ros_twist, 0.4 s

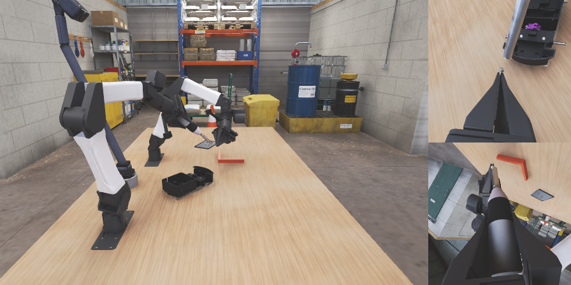R 265 14 256, 58 64 -50, -77 23 -60, 36. L 385 92 149, -9 -76 -64, -73 49 -48, 2. Camera 368 -1014 498, 0 96 -30, 100 -1 -1

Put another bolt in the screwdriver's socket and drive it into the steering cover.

right_twist: {linear: {x: -0.001, y: 0.000, z: -0.001}, angular: {x: 0.00, y: 0.00, z: 0.00}}
right_gripper: {position: 0.026}
left_twist: {linear: {x: -0.003, y: -0.002, z: 0.010}, angular: {x: -0.02, y: 0.01, z: 0.03}}
left_gripper: {position: 0.000}
